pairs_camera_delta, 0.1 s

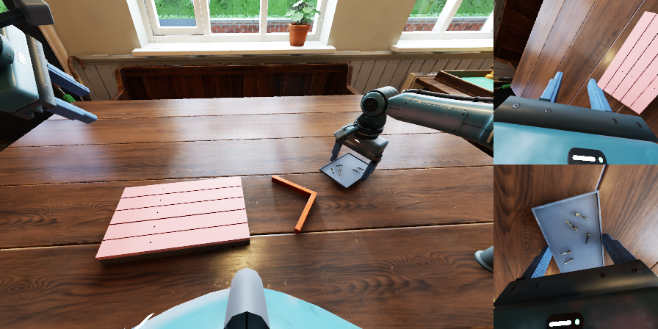R 313 6 603, 0 74 67, -56 -56 61, 96. L -298 -111 356, 11 15 98, 38 91 -18, 48. Base. Head 0 42. Camera 433, 0 -74 -67

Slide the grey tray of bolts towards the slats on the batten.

R: position x=-32 y=-9 z=+5 rotation rx=+0.3 ry=+0.0 rz=-0.1 grip=-16 | L: position x=+0 y=+0 z=+0 | base forward=+0 left=+0 turn_left=+0.0 | head pan=+0.0 tilt=+0.2
